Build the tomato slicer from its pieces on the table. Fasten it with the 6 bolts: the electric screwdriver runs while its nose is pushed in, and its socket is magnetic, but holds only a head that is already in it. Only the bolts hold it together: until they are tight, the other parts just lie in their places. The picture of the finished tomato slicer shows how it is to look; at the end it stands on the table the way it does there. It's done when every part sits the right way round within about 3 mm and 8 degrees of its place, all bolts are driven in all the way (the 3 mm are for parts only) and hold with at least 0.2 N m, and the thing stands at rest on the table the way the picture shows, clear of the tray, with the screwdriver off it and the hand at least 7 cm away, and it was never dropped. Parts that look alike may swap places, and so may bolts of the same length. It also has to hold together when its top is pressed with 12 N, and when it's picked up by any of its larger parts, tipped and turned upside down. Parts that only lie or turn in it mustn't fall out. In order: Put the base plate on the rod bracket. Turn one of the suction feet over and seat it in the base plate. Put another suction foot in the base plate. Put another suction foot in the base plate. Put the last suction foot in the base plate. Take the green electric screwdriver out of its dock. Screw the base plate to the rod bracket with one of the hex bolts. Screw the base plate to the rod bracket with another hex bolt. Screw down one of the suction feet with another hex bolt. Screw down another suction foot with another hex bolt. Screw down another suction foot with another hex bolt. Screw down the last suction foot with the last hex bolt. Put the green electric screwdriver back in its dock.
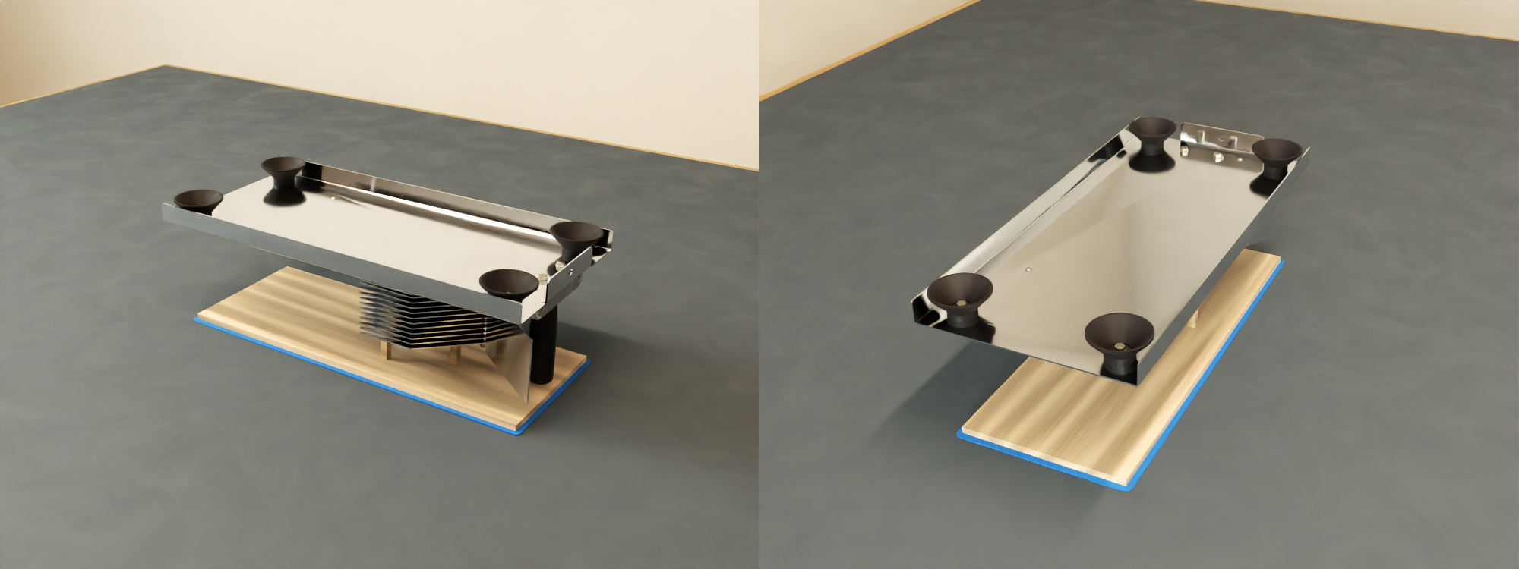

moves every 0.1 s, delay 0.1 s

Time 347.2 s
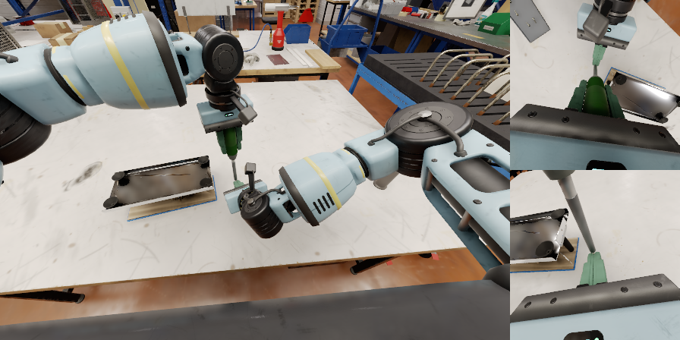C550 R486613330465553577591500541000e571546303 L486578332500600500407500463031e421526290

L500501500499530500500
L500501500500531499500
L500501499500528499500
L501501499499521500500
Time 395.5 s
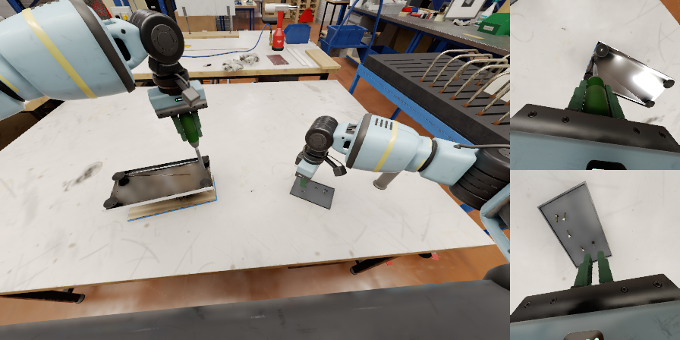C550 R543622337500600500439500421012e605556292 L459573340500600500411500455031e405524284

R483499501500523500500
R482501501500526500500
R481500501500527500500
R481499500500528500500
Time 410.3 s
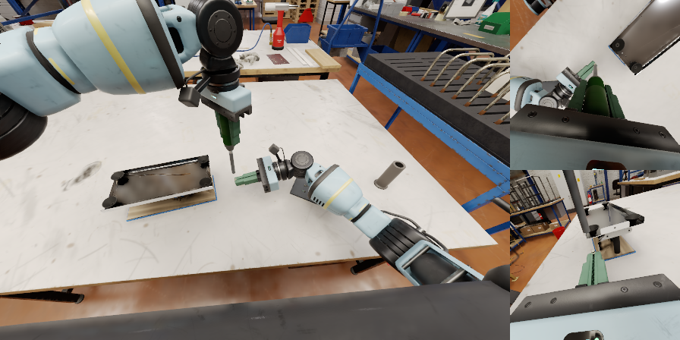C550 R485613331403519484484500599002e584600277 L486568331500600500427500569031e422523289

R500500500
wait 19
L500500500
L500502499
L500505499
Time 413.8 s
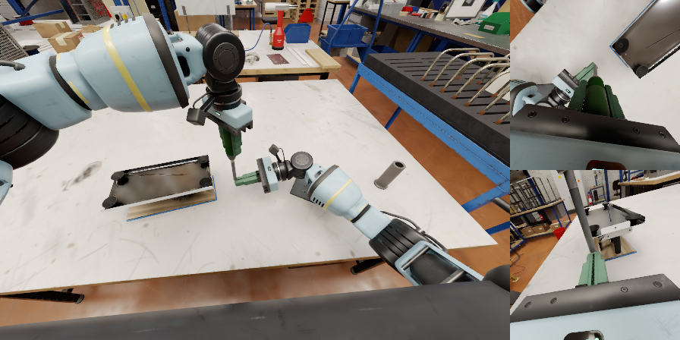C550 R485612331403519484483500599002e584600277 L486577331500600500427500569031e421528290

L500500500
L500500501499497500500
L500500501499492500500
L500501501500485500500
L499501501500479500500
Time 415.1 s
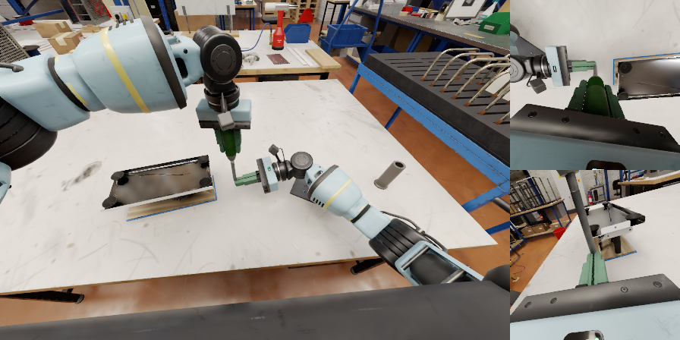C550 R485613330403519484483500599001e584600277 L485578331500600500400500499031e420528290

L500500500499477500500
L500501500499483500500
L499501500500486500500
L499501500500490500500
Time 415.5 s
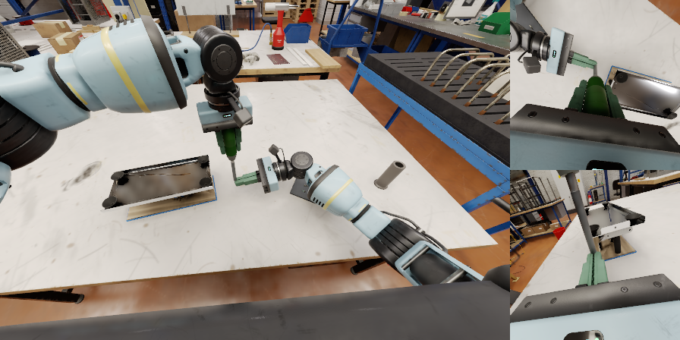C550 R485613331403519484484500599001e584600277 L485578331500600500407500464031e420528290

L499500500499501500500
L500500500500514500500
L501501500500524500500
L502501500500530500500
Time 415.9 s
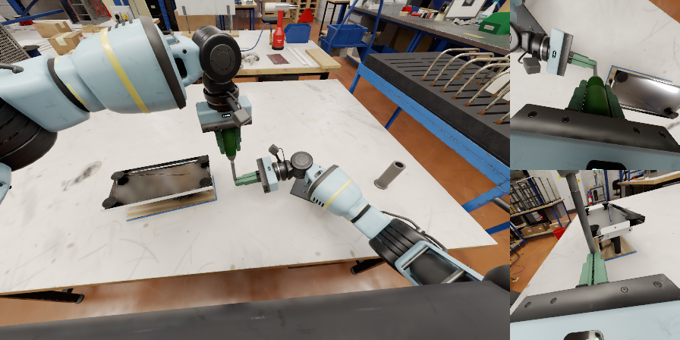C550 R485613331403519484484500599002e584600277 L485578332500600500402500481031e420529290

L502501499500532500500
L501500499500532500500
L501501499500532500500
L501501500499532500500
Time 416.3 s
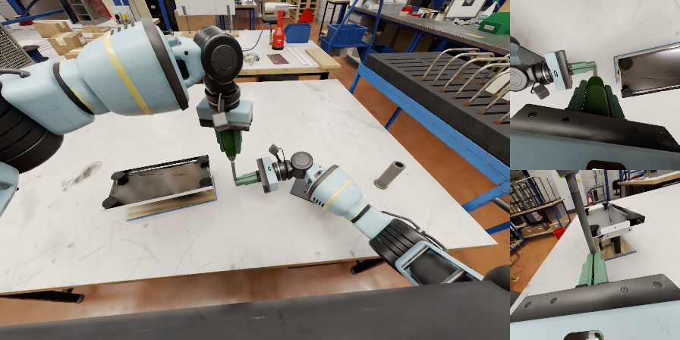C550 R485613331403519484484500599002e584600277 L486578331500600500403500523031e420531290

L501501500499530500500
L501500499500525500500
L501500499500509500500
L500501500500495500500
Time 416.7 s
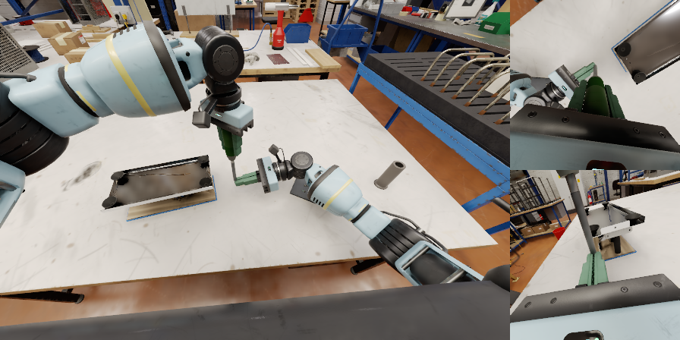C550 R485613331403519484484500599002e584600277 L486578331500600500419500558031e421532291

L500501500
hold
L500500500500499500500
hold
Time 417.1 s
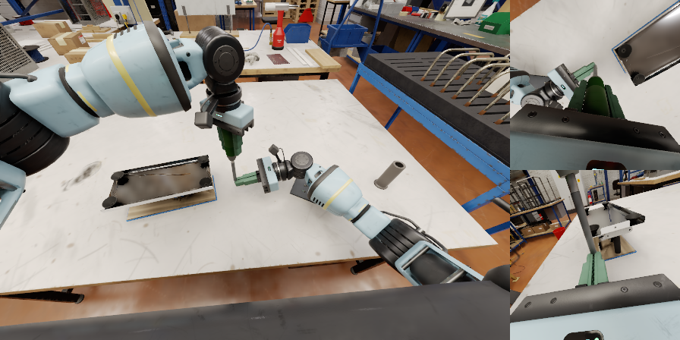C550 R485613331403519484484500599002e584600277 L486578331500600500416500554031e421532291

hold
Le510554504
hold
hold
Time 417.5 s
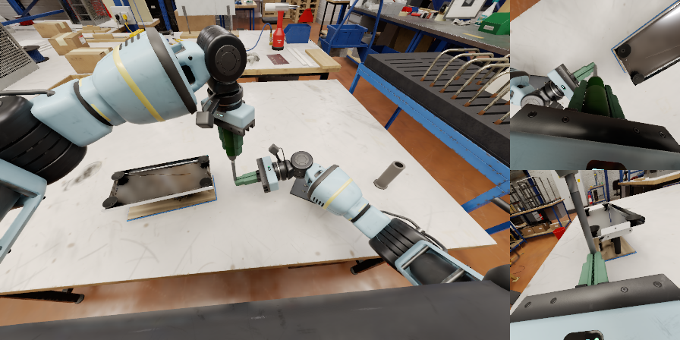C550 R485613331403520484483500599002e584600277 L487578331499600500416499554031e422538292

hold
hold
hold
L500501500
hold
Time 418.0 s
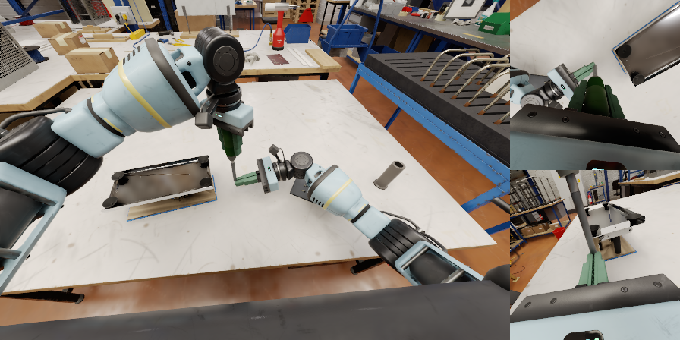C550 R485613331403519484484500599002e583600277 L486578331500600500416500554031e424546292

hold
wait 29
R500500500500500501514
R500500500500500501510
hold
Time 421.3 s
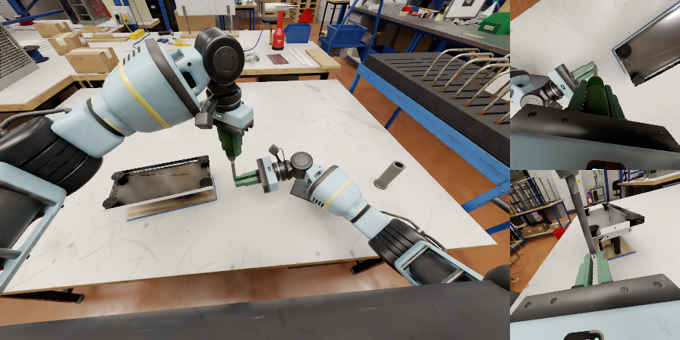C550 R485613331403519484484500599016e583601277 L486578331500600500416500554031e424546292

hold
hold
hold
hold
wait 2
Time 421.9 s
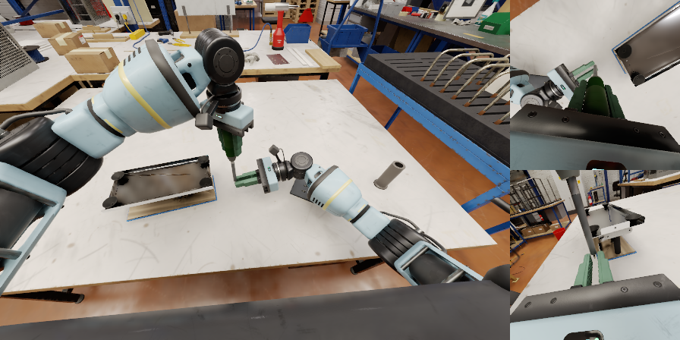C550 R485613331403518484484500599012e583601277 L486579331500600500416500554031e424546292

hold
hold
hold
hold
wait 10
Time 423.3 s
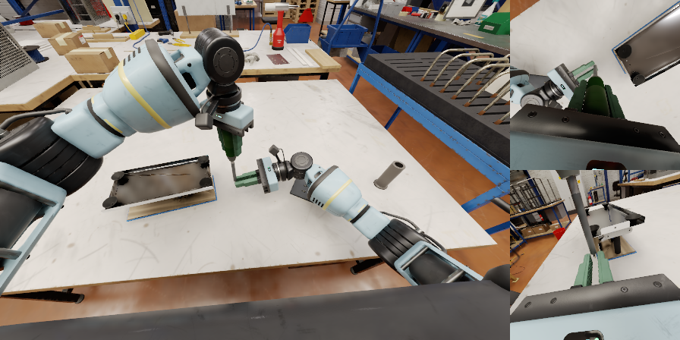C550 R485613331403519484484500599012e583601277 L486579331500600500416500554031e424546292

hold
hold
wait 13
R503499500 L500496500
R506498500 L500493500e499490500
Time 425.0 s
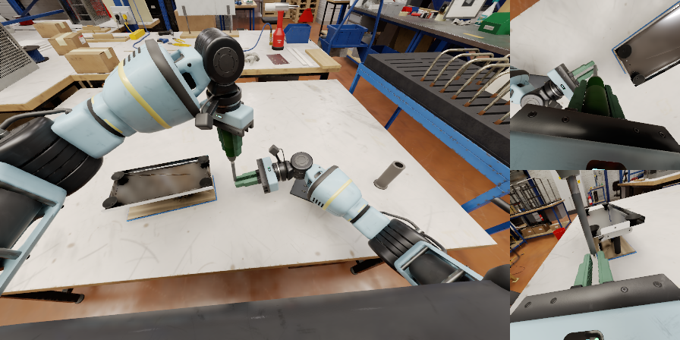C550 R485613331403519484484500599012e583601277 L486578331500600500416500554031e424546292

R513499502500501497500 L498487500e496481499
R520500503500502493500 L493481502e493476498
R527502504500503488500 L484478504e488473496
R532505505499503483500 L476479507e483472494
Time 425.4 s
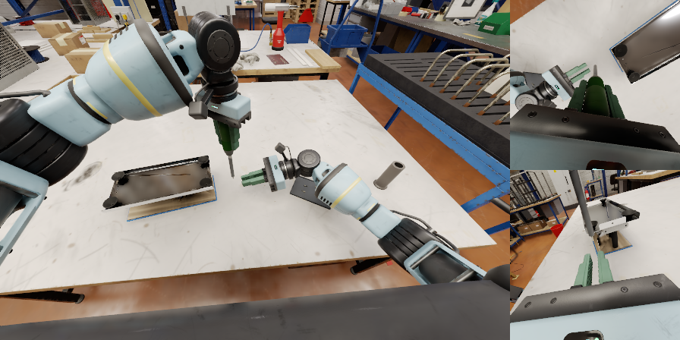C550 R494614332405529487487502599012e591598277 L482572332500600500416500554031e420537291

R535507506499504478500e532475508 L467484511e478472491
R536510505499505475500 L461493513
R537506507500506475500 L463496513e479494492
R538511506499506474500 L468506510
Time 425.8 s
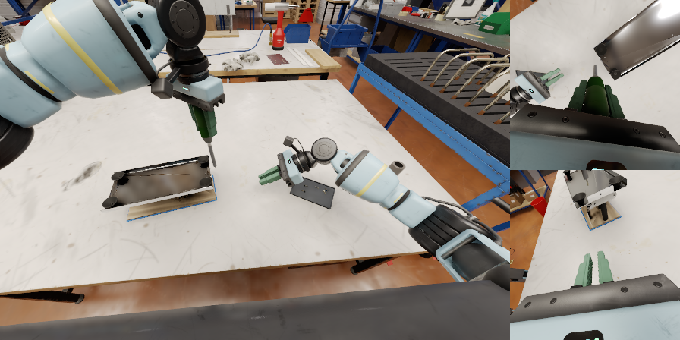C550 R508615334418556492494506600012e601589279 L469567337500600500416500554031e413529288

R539508507499505474500 L479508507
R540506508500505474500 L488511505
R540507506500506475500e507475506 L494511502
R541507505499506475500 L498508501
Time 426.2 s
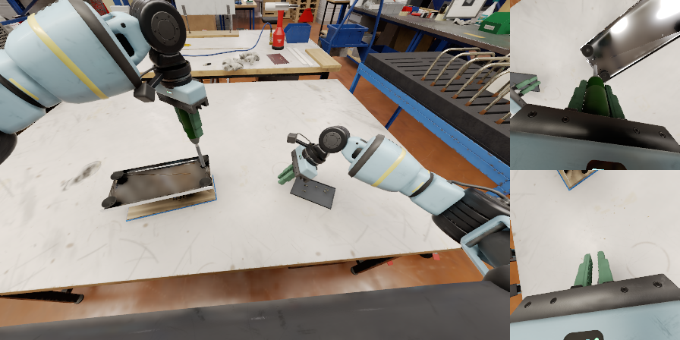C550 R525619337445583498506506600012e608578282 L461571340500600500416500554031e407530286

R540506504499505474500 L500503500
R540506504499505474500
R536502505499505477500
R531502505499504480500
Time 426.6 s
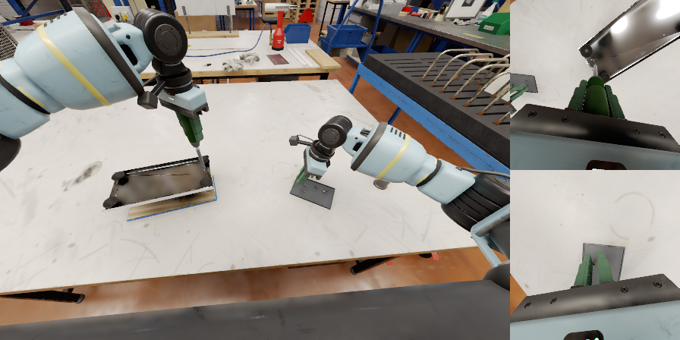C550 R543622339480598500516503599012e609570285 L460573340500600500416500554031e407532286

R523501504500503485500
R513501502500502491500
R506501500500501495500
hold
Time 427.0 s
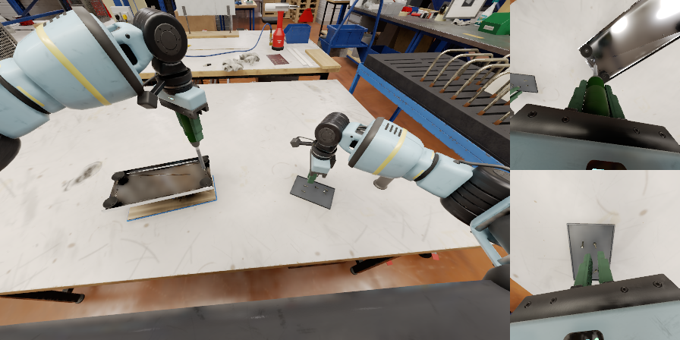C550 R552622341499600500521500598012e608567287 L460573340500600500416500554031e407532286

hold
hold
hold
hold
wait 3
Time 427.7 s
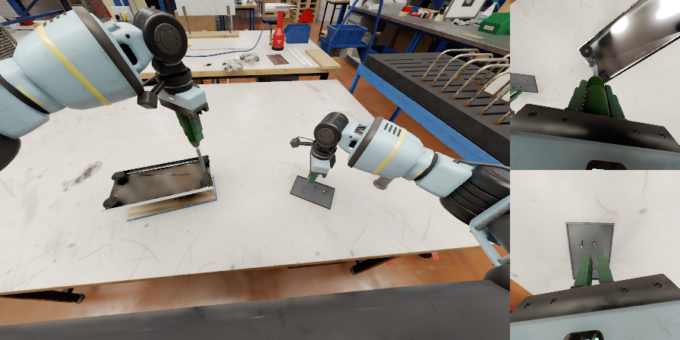C550 R552622341500600500521500598012e607567288 L460573340500600500416500554031e407532286

hold
hold
hold
hold
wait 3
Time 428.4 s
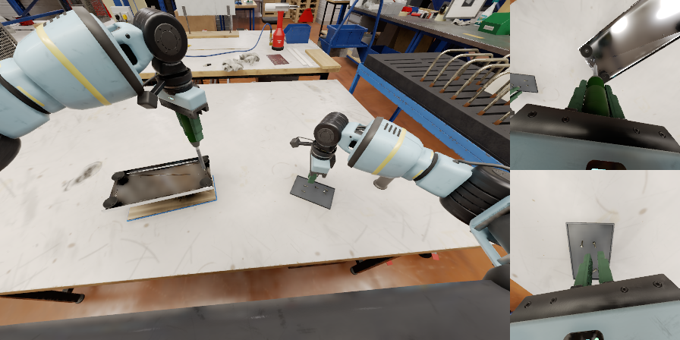C550 R552622341500600500521500598012e607567288 L460573340500600500416500554031e407532286

hold
hold
hold
hold
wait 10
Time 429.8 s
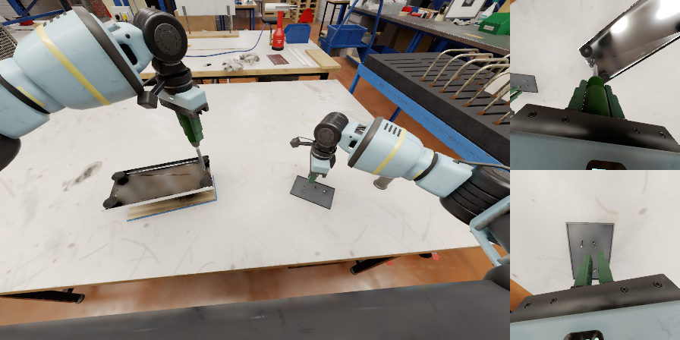C550 R552622341500600500521500598012e607567288 L460573340500600500416500554031e407532286

hold
hold
hold
hold
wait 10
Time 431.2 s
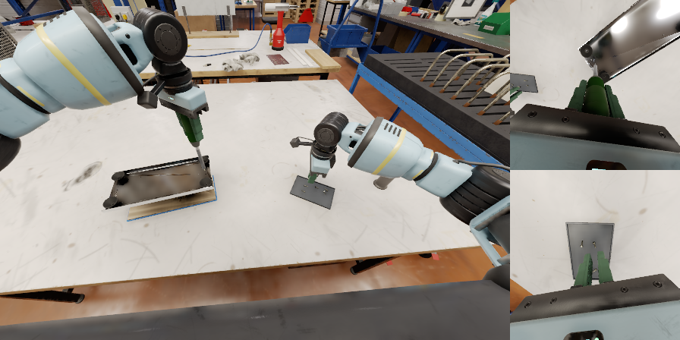C550 R552622341500600500521500598012e607567288 L460573340500600500416500554031e407532286

hold
hold
hold
hold
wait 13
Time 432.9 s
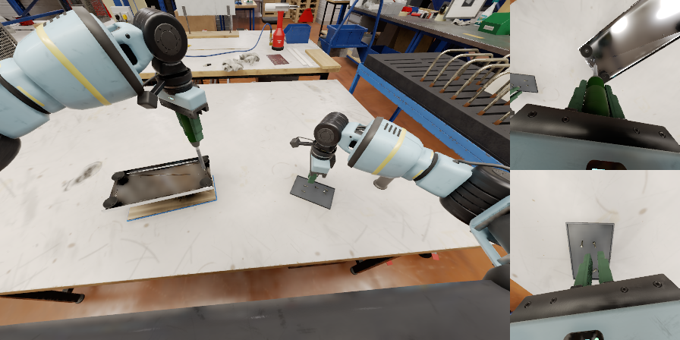C550 R552622341500600500521500598012e607567288 L460573340500600500416500554031e407532286

hold
hold
hold
L500501500
L499502500
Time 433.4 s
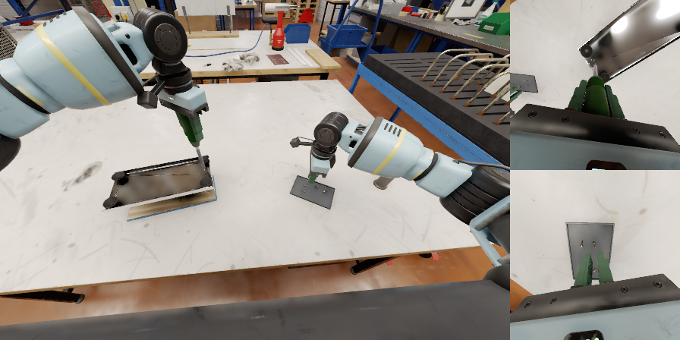C550 R552622341500600500521500598012e607567288 L460573340500600500416500554031e407532286

L499504500
L499506499
L499506499
L499505500
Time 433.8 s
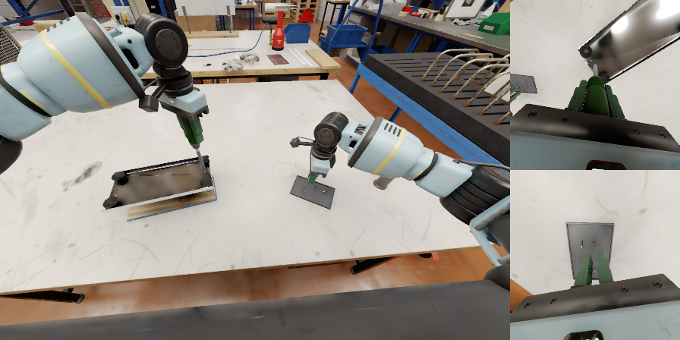C550 R552622341500600500521500598012e607567288 L460575340500600500416500554031e406533286

L500503500
hold
L500500500
hold
hold
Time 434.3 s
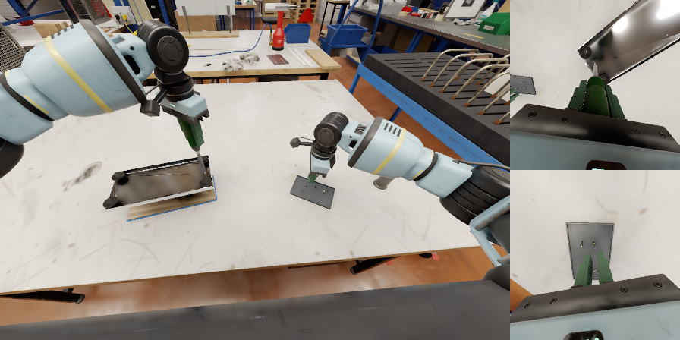C550 R552622341500600500521500598012e607567288 L460577340500600500416500554031e406534286

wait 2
L501500499
hold
L501501500
hold
L500501500
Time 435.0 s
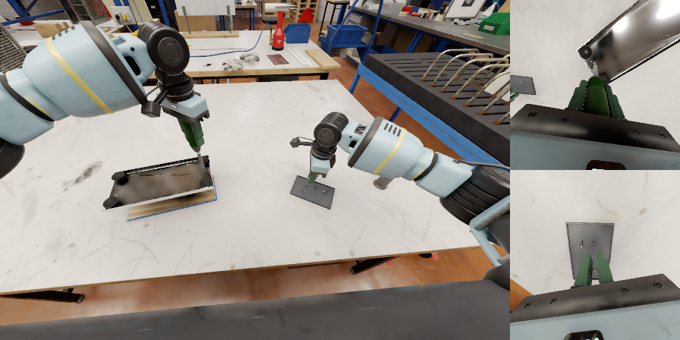C550 R552622341500600500521500598012e607567288 L460578340500600500416500554031e406535286

L500501500
L500502500
L500502500
L500501500
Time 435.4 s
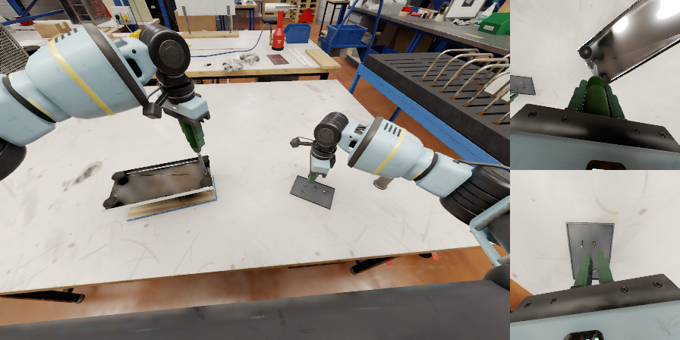C550 R552622341500600500521500598012e607567288 L460579340500600500416500554031e406535286

L500501500
L500501499
L500501499
L500501499
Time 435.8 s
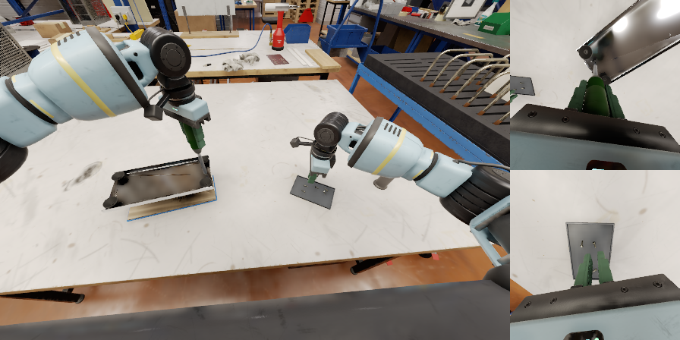C550 R552622341500600500521500598012e607567288 L460579340500600500416500554031e406535286

L500499500500500500500
hold
hold
hold
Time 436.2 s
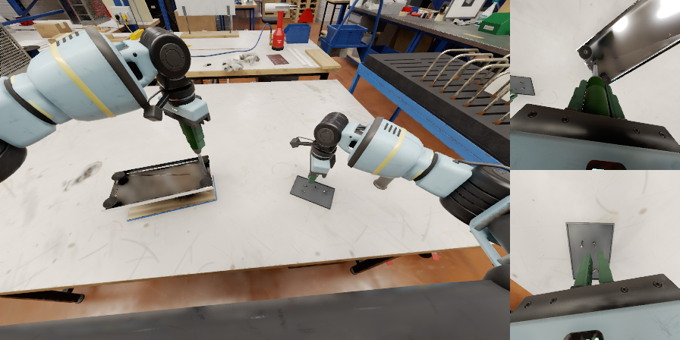C550 R552622341500600500521500598012e607567288 L460579340500600500416500554031e405536286

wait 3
L500501500499500500500
L500503500
L500504499
L500504499
hold
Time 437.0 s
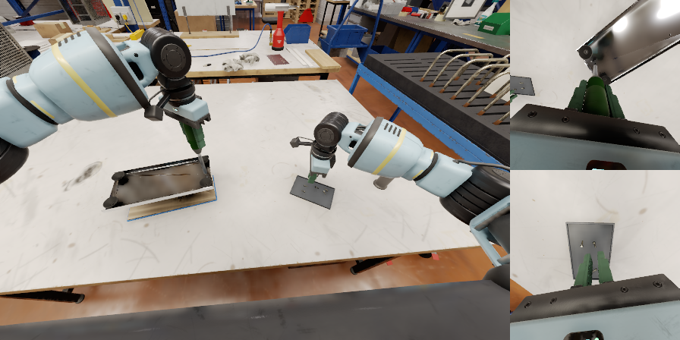C550 R552622341500600500521500598012e607567288 L460580340500600500416500554031e406536286

hold
hold
L500505499e500509501
hold
L500505499
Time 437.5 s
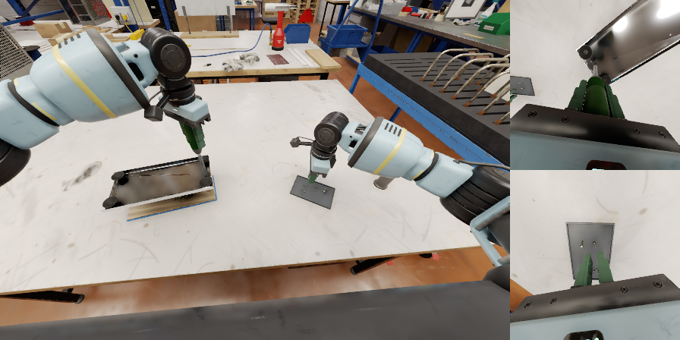C550 R552622341500600500521500598012e607567288 L460579340500600501416499554031e406536286

L500505500
hold
hold
L500506499
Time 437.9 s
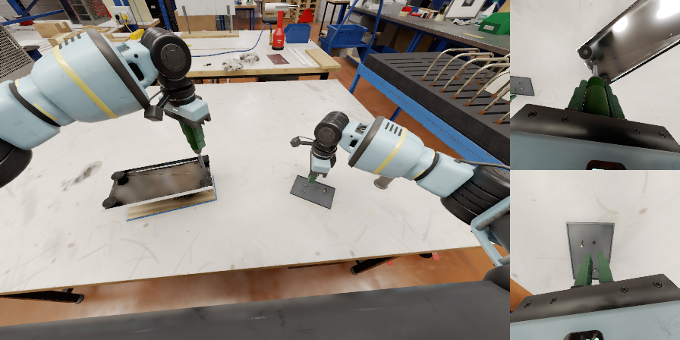C550 R552621341500600500521500598012e607567288 L460579340500600500416500554031e406537286

hold
hold
hold
L500506500
